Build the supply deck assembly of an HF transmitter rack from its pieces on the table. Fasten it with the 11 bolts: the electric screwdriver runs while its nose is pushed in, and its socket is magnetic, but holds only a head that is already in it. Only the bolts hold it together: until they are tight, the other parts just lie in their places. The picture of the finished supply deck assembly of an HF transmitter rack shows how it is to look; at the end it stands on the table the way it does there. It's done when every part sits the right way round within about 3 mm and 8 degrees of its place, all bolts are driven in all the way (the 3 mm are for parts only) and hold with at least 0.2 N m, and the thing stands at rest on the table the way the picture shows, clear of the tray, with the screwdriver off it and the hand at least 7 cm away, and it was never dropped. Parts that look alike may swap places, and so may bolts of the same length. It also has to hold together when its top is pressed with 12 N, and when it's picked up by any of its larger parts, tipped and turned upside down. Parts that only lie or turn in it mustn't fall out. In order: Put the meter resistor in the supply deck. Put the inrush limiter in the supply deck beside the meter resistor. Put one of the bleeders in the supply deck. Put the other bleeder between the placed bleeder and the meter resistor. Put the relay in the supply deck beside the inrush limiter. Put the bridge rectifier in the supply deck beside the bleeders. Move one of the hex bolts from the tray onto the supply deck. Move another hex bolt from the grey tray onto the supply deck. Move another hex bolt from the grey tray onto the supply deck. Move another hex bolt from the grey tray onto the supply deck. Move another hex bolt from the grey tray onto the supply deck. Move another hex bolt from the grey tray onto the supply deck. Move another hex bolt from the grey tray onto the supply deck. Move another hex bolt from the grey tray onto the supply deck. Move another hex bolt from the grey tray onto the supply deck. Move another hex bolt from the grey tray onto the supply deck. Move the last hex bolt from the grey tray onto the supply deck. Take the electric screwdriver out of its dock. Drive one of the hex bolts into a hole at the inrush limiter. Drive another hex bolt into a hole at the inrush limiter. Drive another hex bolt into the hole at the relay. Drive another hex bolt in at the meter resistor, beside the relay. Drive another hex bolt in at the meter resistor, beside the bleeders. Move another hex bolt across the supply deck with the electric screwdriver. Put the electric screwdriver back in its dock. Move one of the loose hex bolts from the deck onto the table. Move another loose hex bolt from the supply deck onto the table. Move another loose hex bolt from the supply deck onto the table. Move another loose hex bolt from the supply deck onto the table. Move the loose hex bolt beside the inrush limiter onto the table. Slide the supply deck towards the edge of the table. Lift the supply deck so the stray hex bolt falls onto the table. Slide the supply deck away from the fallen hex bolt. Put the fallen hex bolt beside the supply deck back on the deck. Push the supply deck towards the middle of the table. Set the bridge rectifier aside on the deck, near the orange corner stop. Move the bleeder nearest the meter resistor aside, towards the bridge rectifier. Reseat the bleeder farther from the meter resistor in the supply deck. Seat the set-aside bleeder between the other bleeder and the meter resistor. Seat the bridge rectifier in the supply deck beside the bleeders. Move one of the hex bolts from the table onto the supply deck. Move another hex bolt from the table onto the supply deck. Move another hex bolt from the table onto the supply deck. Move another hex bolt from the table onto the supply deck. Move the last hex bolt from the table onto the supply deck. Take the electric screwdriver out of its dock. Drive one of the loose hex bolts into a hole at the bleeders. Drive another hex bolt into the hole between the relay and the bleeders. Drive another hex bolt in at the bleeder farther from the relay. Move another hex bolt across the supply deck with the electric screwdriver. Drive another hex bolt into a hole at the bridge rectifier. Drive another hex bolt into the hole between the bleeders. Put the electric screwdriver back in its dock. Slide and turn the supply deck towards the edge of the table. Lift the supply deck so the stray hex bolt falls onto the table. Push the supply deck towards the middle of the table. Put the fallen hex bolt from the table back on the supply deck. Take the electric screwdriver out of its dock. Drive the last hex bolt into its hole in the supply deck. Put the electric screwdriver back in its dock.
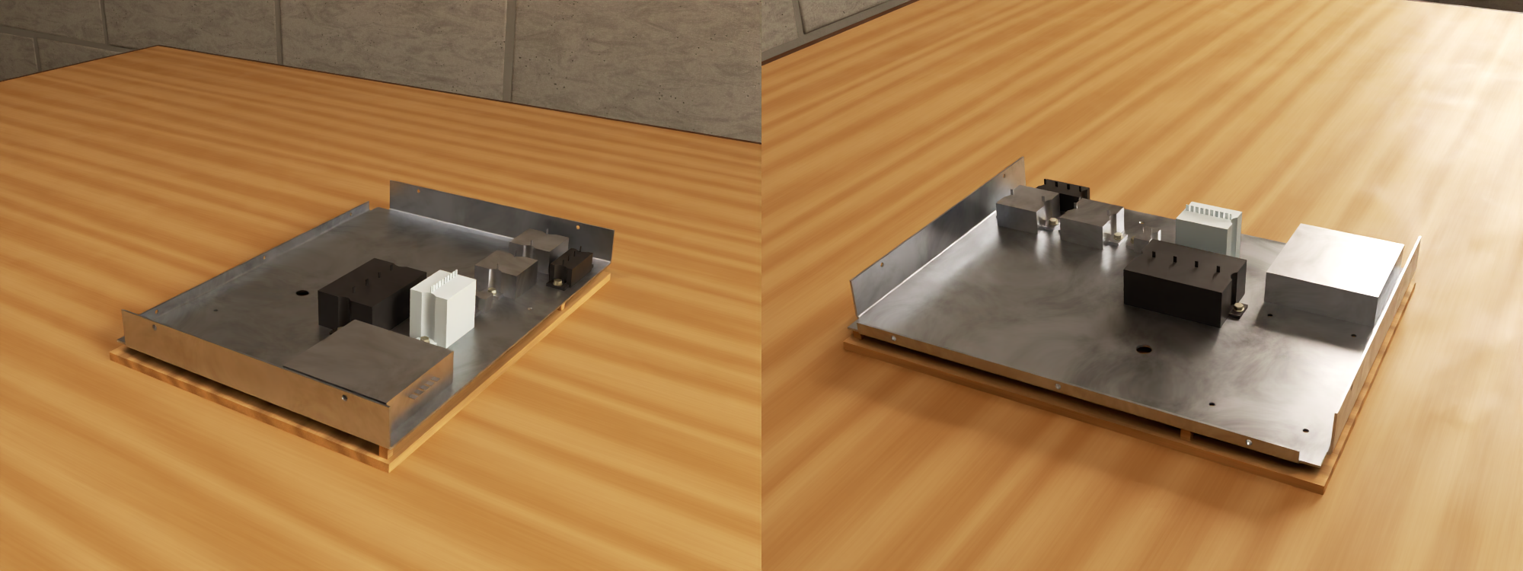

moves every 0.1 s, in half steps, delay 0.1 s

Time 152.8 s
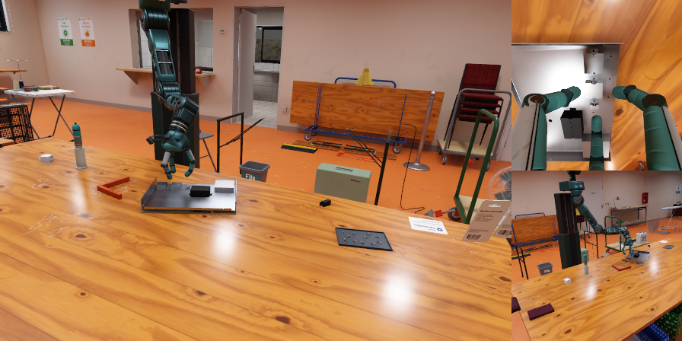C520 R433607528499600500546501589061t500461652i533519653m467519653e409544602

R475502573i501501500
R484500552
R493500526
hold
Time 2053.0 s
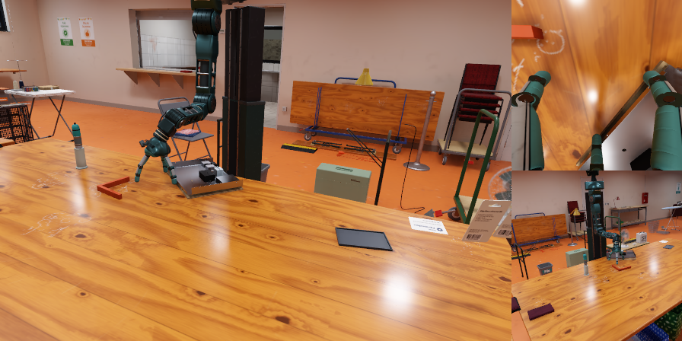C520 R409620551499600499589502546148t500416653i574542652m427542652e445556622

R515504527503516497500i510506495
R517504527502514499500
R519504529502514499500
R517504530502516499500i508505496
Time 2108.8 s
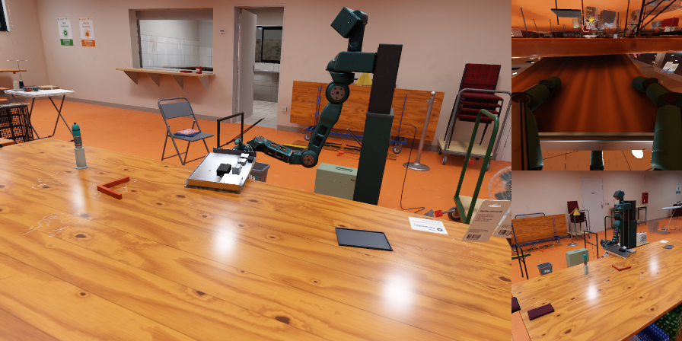C520 R484610593480491402586450487119t500432653i559534652m441534652e574618633

R503482497503500500500t500504500
R502484499i493496502
R502486499500500500500
R502490499
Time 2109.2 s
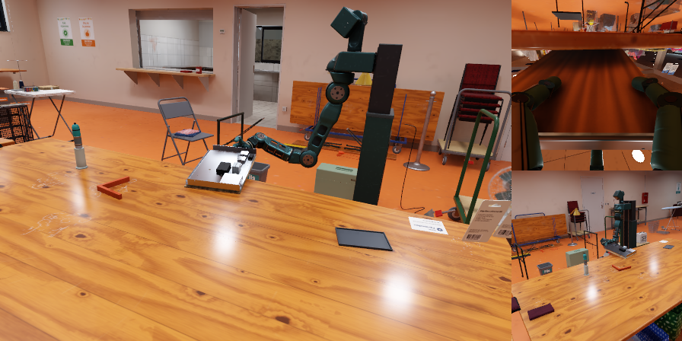C520 R484608592480494402586450486119t500432652i558534652m441534652e573618633

R502492499500500500500i494497501
hold
R502494499500500500500
hold
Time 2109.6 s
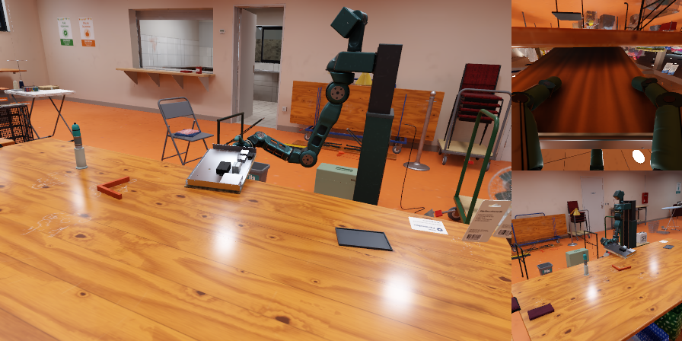C520 R484607592480494402585450486119t500432652i558534653m441534652e573618633

hold
hold
Ri495497500
Rt500503501
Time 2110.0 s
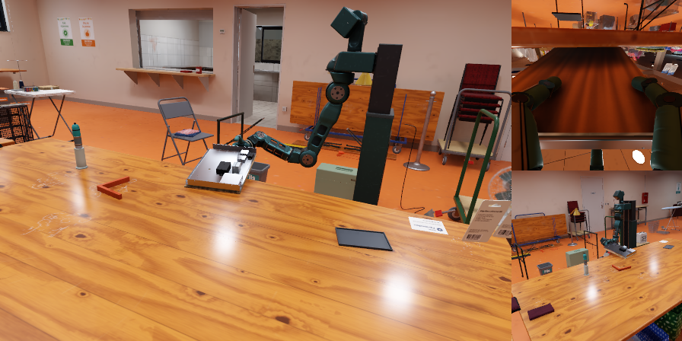C520 R484607592481495402585450486119t500432652i558534653m441534652e573618633

hold
hold
hold
hold
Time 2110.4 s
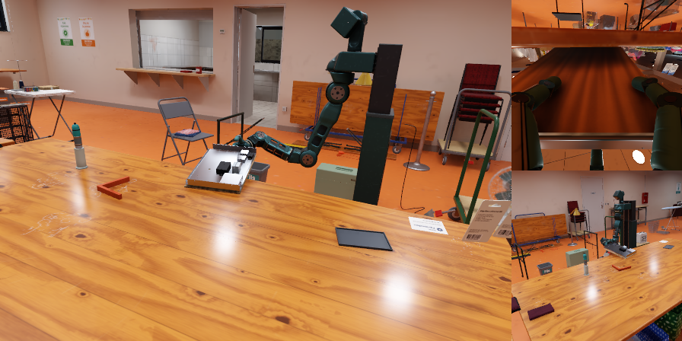C520 R484607592480495402585450486119t500432653i558534652m441534652e573618633

Ri496498500
hold
Ri496498501
hold
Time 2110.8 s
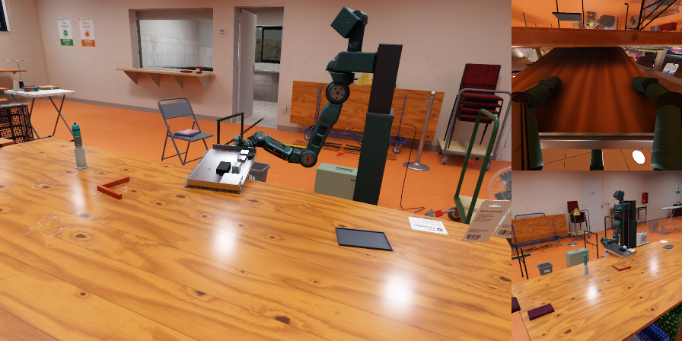C520 R484607592480495402585450485119t500432653i559534652m441534652e573618633

hold
hold
hold
Rt500504500
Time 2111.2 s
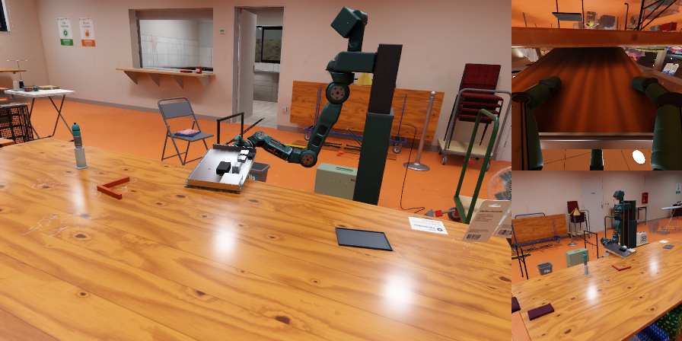C520 R484607592480495402585450485119t500432653i559534653m441534652e573618633

hold
hold
Rt500503500
hold
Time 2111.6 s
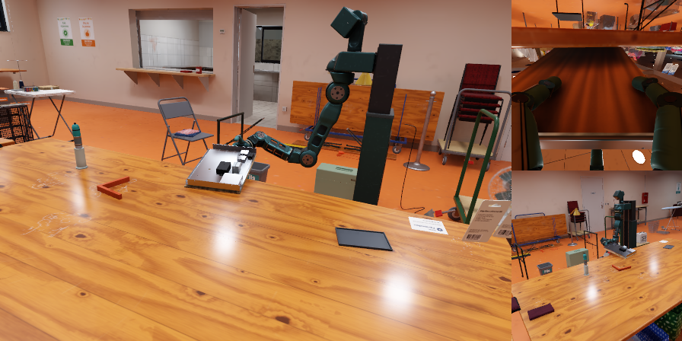C520 R484607592480495402585450486119t500432652i559534653m441534652e573618633

hold
hold
hold
hold
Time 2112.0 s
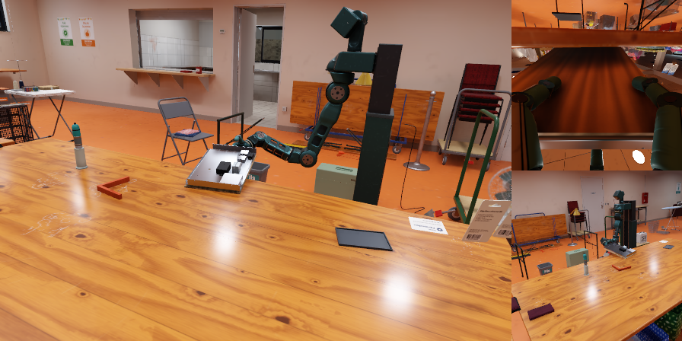C520 R484607592480495402585450486119t500432652i559534653m441534652e573618633

Ri497498500
hold
hold
Ri497498501
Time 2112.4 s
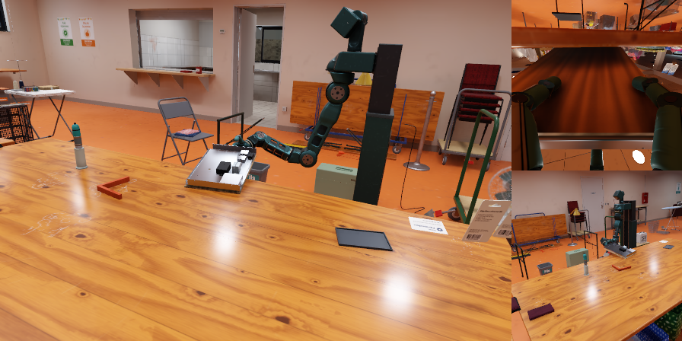C520 R484607592480495402585450486120t500432652i559534652m441534652e573618633

hold
hold
Rt500503501
hold
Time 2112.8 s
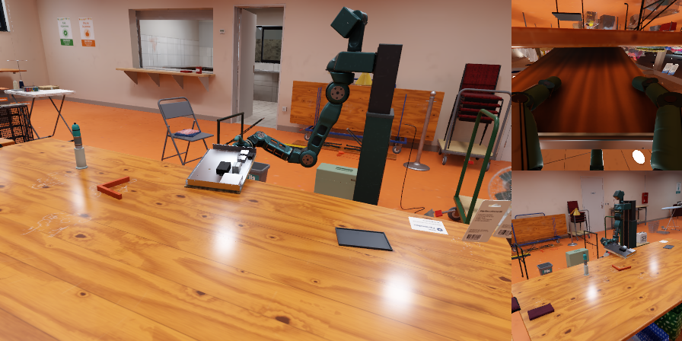C520 R484607592480495402585450486120t500432652i559534653m441534652e573618633

hold
hold
hold
hold
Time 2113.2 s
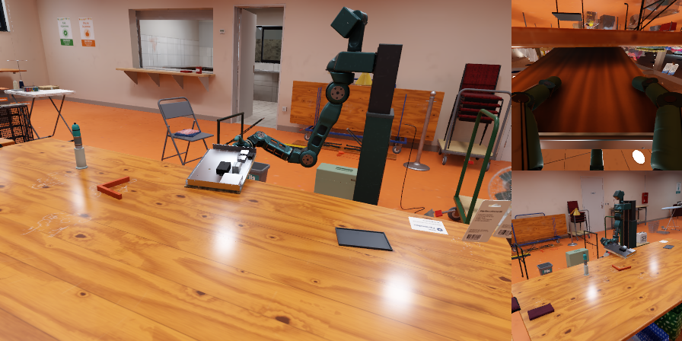C520 R484607592480495402585450486120t500432653i559534653m441534652e573618633

hold
hold
R502494499
R502492499i497498500
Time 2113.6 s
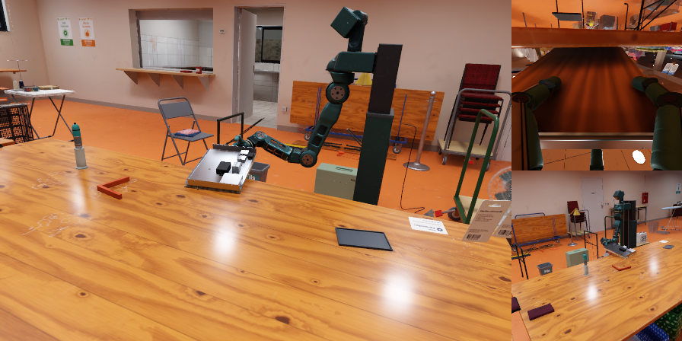C520 R484607592480495402585450486120t500432653i559534653m441534652e573618633

R502490499500500500500t500503500
R500486497502500499500
R500484497
R502480496503500500500
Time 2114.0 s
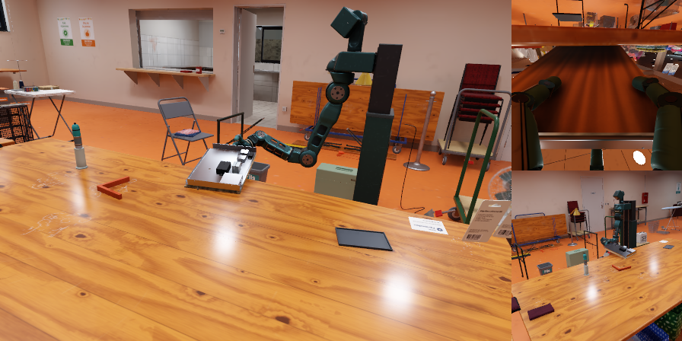C520 R484606592480495402585450485120t500432652i559534652m441534652e573618633

R501476494504500499500
R501472492504500499500
R502472490504500499500
R502472490506498501500
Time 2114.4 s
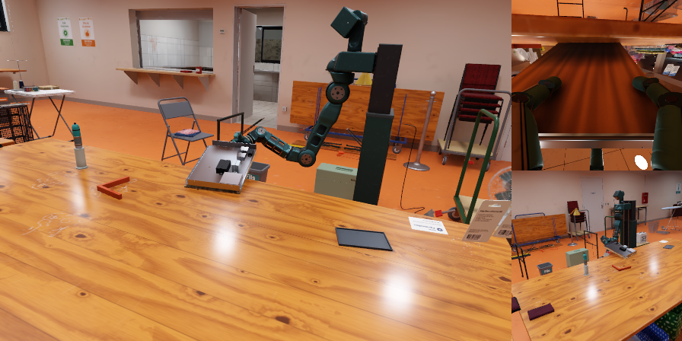C520 R483602590480499402585450483120t500432652i559534652m441534652e571617632

R501470492506498501500
R501472492504500499500i497498501
R501474492504500499500
R501480494
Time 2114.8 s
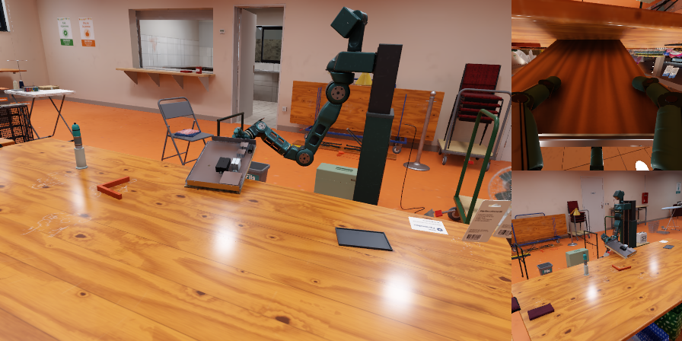C520 R483597589480503402584450481120t500431652i559534652m441534652e568616632

R501484494503500500500
R500488497
R500488497
hold
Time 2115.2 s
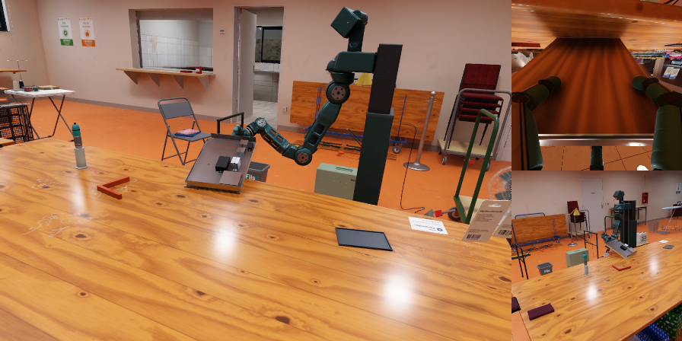C520 R483594587481506402584450480120t500431652i559534652m441534652e566616632

hold
Rt500503501
hold
Ri496498501
R502496499500500500500
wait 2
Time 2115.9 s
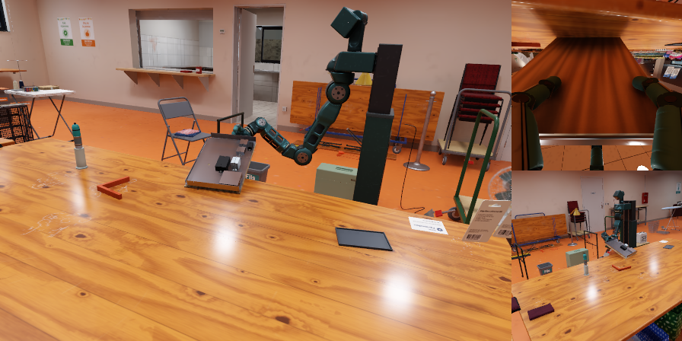C520 R483594587480506402584450480120t500432653i559534653m441534652e566616632

Rt500503500
hold
hold
hold
hold
hold
Ri496497500
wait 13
Ri495497501
hold
hold
hold
hold
hold
hold
hold
Rt500503500
hold
hold
hold
hold
hold
hold
hold
hold
hold
hold
hold
hold
Ri495497502
hold
hold
Rt500503501i495497501
hold
Ri495497500
R500494497
R500492497
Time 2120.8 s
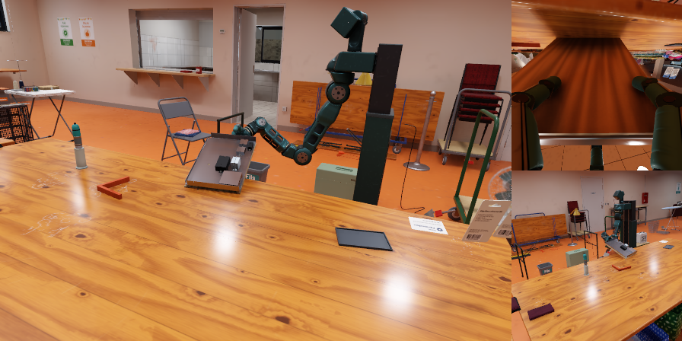C520 R483594587481506402584450480120t500432653i559534653m441534652e565616632

R501490494500500500500
R501488494
R501484492503500500500
R500480490504500499500
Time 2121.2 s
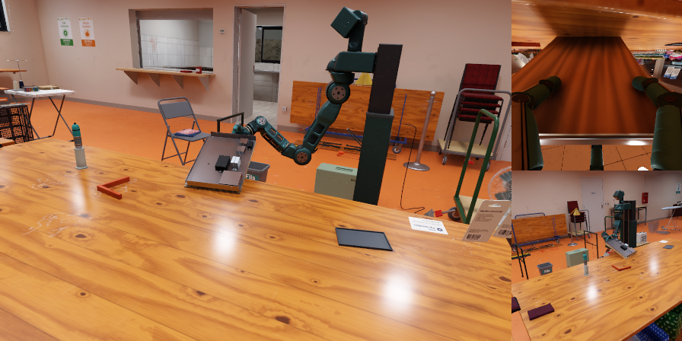C520 R483593587480507402584450479120t500432653i559534653m441534652e565615632

R498476491504500499500
R498476491
R497478490503500500500t500503500
R498480488504500499500
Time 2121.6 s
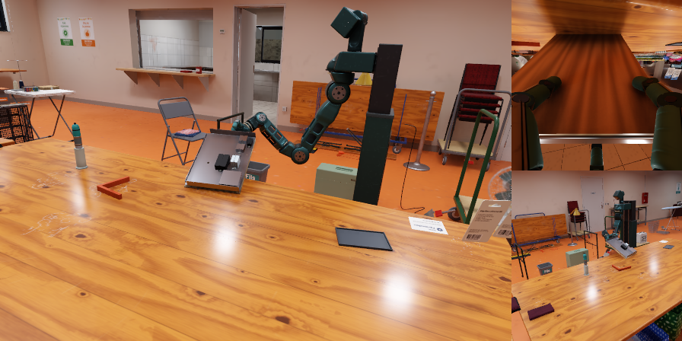C520 R482589585480510402584450478120t500432653i559534653m441534652e562614631

R500484490
R501488492503500500500
R501490494
R501490494
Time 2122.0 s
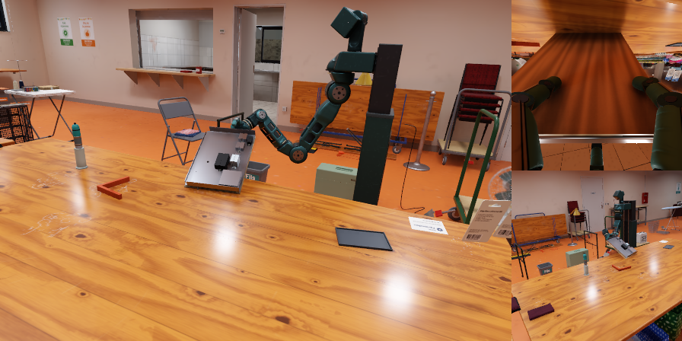C520 R482587583480513403583450476120t500432653i559534652m441534652e559613631

hold
hold
R502496499500500500500
hold
hold
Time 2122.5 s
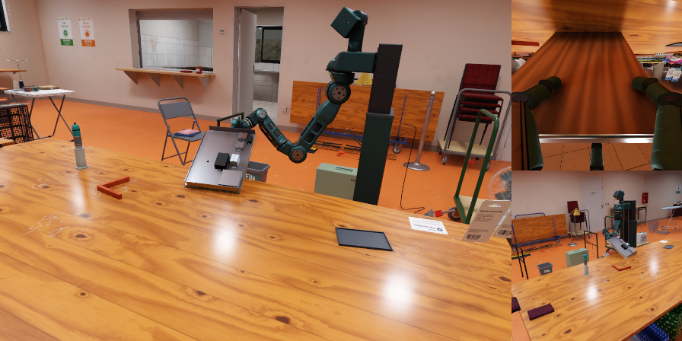C520 R482586583481514403583450476120t500432652i559534652m441534652e558612631

hold
hold
R500498500t500502500
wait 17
Rt500502501
hold
hold
hold
hold
hold
hold
hold
hold
hold
Rt500502500
hold
hold
hold
Rt500502500
hold
Ri496498500
hold
hold
R502496499
hold
hold
hold
hold
Ri496497501
hold
Rt500503500
hold
hold
hold
hold
Ri496497501
hold
hold
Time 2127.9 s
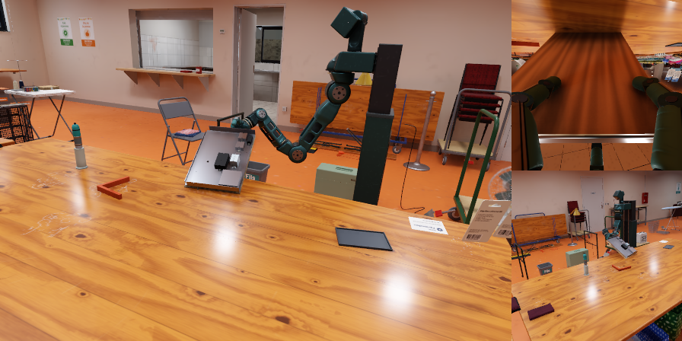C520 R482586583481514403583450476120t500432652i559534653m441534652e558612631

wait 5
Ri495497502
Rt500503501
hold
hold
hold
Ri496497500
hold
R502498499
R502500499
R501502502497500500500t500502500
R501506502496500501500
R503508503
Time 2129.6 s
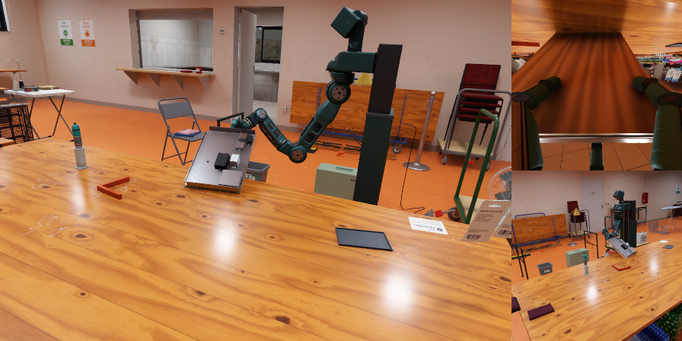C520 R482587583481513403583450476120t500432653i559534653m441534652e559612631

R503508503496500501500
R501508504496500501500
R502512506496500501500
R502514506494500502500
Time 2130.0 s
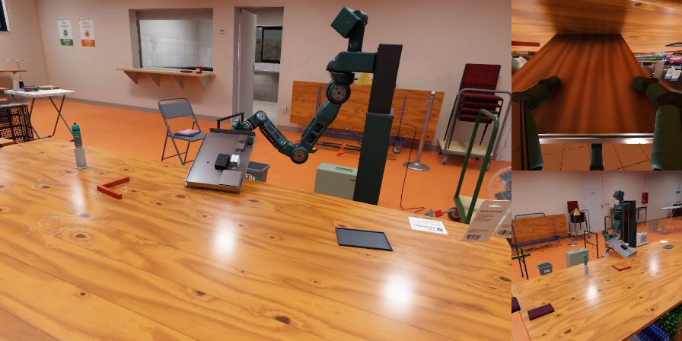C520 R482589585480511403584450477120t500432652i559534653m441534652e561614631

R499516506493500501500
R499518506493500501500
R502520509494500502500i495497500
R502524509491500502500
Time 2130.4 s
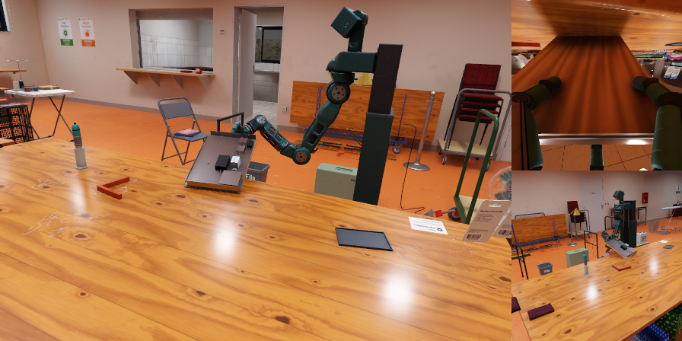C520 R483593587480507402584450479120t500432652i560534652m441534652e564615632

R502524509491500502500
R503528510491500502500i495497501
R505528509490500503500
R505530509490500503500
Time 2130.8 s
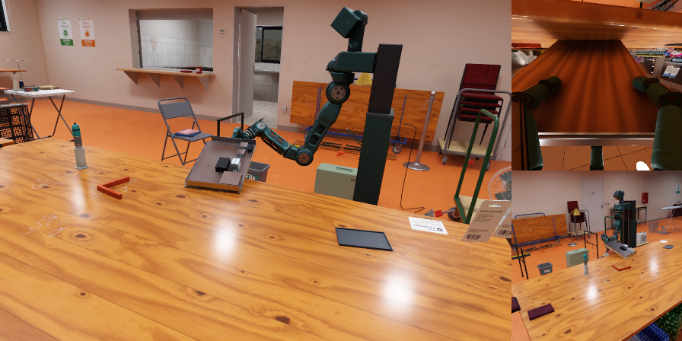C520 R483598589480502402585450482120t500432652i559534652m441534652e568617632

R504528507491500502500
R504528505490500500500
R504528505488500502500
R504528505491500502500
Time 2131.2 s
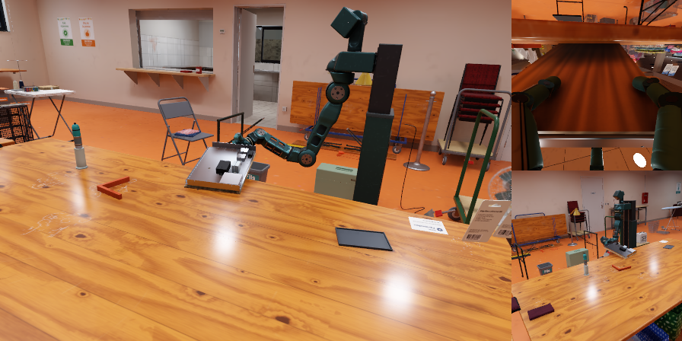C520 R483605591480496402585450485120t500431652i559534652m441534652e572618633

R504524505491500502500i495497502
R503524503491500502500
R503522503493500501500t500503501
R503518503493500501500
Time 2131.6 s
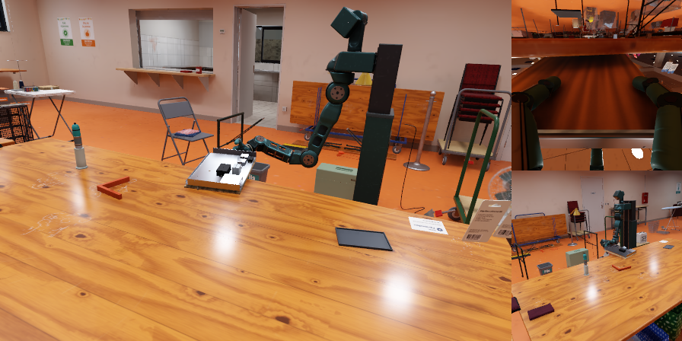C520 R484611593480490402586450488120t500431652i559534653m441534652e574618633

R503514500494500502500
R503510500494500502500
R503508500
R502506499496500501500
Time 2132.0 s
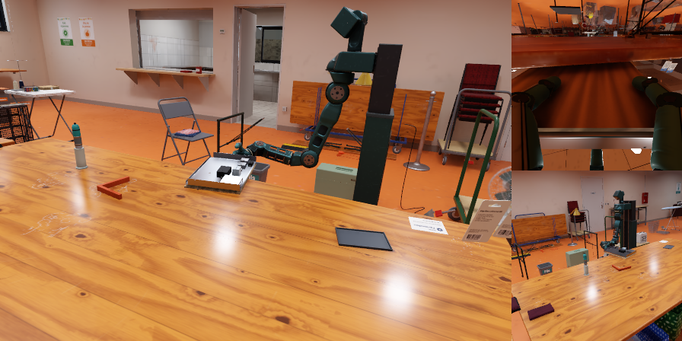C520 R484616594481487403586450490120t500431653i559534653m441534652e575619633

R502504499t500504500
R502502499497500500500i495497500
R502502499497500500500
R502500499
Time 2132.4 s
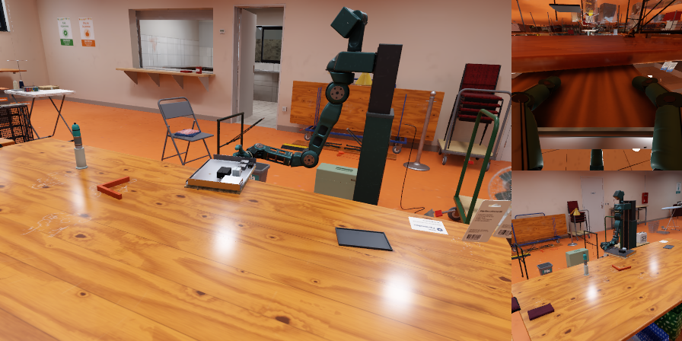C520 R484618594481485403586450490120t500431653i559534653m441534652e575619633

hold
hold
hold
hold
hold
hold
hold
hold
Ri495497501
Rt500504500
hold
hold
hold
hold
Rt500505501
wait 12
Rt500505501
hold
Ri495497502
hold
hold
Ri495497501
Rt500504501
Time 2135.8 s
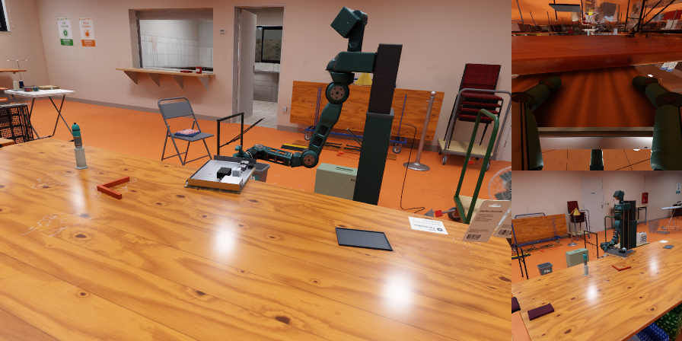C520 R484618594481485403586450491120t500432653i559534653m441534652e575619633

hold
hold
Ri495497500
hold
hold
Rt500504500
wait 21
R501496502
R503496503
R503494503
R502494506
R504494507
R505496509
